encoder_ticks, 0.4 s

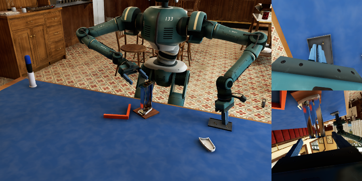R joints 67 53 -104 128 -13 -16 -103, 378 -8 171, 40 85 -34, -91 43 -1, 100. L joints 57 82 -92 107 -120 61 106, 345 466 17, 7 19 -98, 94 -35 0, 5. Torso joints 400. Base. Camera 1423 457 670, -81 -37 -44, -42 91 1
2813,2653,865,3503,1897,1864,874,100,2695,2986,1002,3269,684,2742,3254,5,400,0,0,2048

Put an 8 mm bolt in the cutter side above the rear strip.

2813,2653,865,3504,1897,1864,874,100,2723,3040,1035,3327,714,2775,3210,0,400,0,0,2048
